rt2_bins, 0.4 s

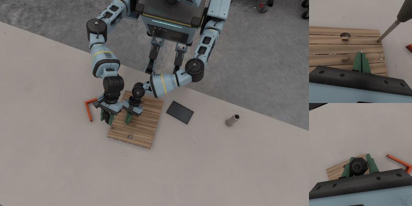R 762 -140 940, 55 -10 -83, -17 -98 0, 34. L 695 -71 794, 67 -14 -73, -22 -98 0, 2. Base. Camera 1010 138 1811, -42 -8 -90, -28 96 5

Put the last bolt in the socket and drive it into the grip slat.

0 128 128 127 128 128 128 255 128 128 128 128 128 128 255 128 128 128
